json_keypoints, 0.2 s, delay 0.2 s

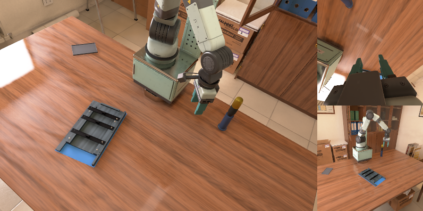R 221 281 1060, 1 -1 -100, 74 67 0, 50. Camera 781 397 1703, -56 -28 -78, -57 81 12
{"arm": {"points": [219.5, 281.5, 1180.3, 194.8, 257.2, 1060.2, 246.3, 304.1, 1060.3]}}

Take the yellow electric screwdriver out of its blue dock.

{"arm": {"points": [144.3, 343.8, 1187.0, 110.8, 324.6, 1067.1, 178.2, 361.1, 1066.9]}}
